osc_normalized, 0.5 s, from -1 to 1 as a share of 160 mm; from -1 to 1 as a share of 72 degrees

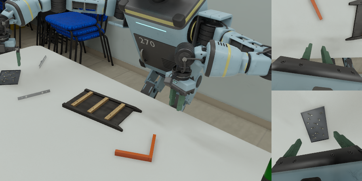R 612 -519 845, 0 0 -100, -78 63 0, 110. L 390 299 887, 0 0 -100, -26 -97 0, 31. Base. Camera 1225 706 1461, -70 -51 -50, -62 78 8

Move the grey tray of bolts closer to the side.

[-0.059, -0.063, -0.252, -0.001, 0.000, 0.012, -1.00, 0.000, 0.000, 0.000, 0.000, 0.000, 0.000, 0.43, 0.000, 0.000, 0.000]
